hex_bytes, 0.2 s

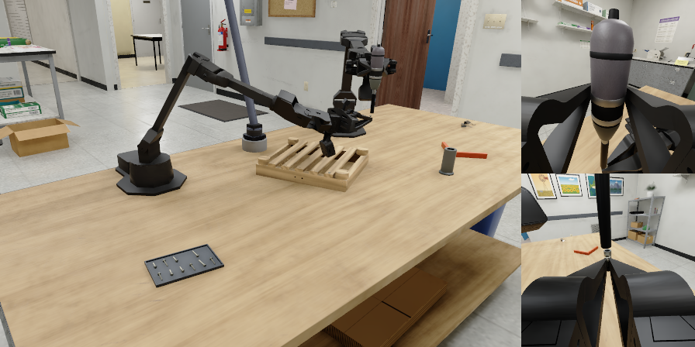R 323 302 1174, 95 11 28, 28 -1 -96, 2. L 331 155 1173, -7 0 -100, -100 1 7, 35. Camera 512, 0 37 93, 100 0 0

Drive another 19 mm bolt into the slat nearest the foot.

803805801800800800FFF7F17FD8018008008009EC
